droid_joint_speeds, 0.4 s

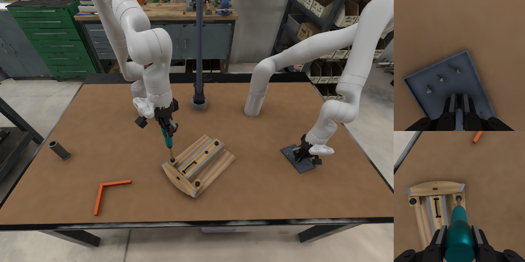R joints 15 19 -15 91 5 70 -81, 440 -136 269, -1 0 -100, -76 -64 1, 34. L joints -51 46 -42 115 51 39 158, 425 481 29, 0 0 -100, -6 -100 0, 8. Camera 879 -33 772, -65 1 -76, 2 100 0

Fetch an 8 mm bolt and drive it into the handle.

[0.00, 0.00, 0.00, -0.01, 0.00, 0.01, 0.01, 1.00, 0.01, 0.01, 0.01, 0.00, 0.01, -0.01, -0.01, 0.96]
